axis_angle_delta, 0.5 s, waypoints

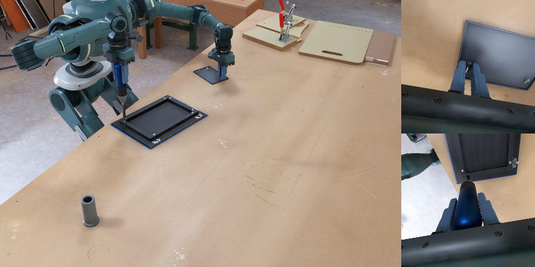R 312 -260 213, 0 -1 -100, 99 -17 0, 35. L 459 275 16, 0 0 -100, -91 42 0, 11. Base. Camera 1247 -1395 991, -39 72 -58, 88 48 2

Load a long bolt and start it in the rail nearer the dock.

right position: 0.0 0.0 0.1; rotation: 0.97 0.17 -0.19 0.8; gripper: 0.0
left position: 0.1 0.4 -0.2; gripper: 0.0
base: 0.0 0.0 0.0
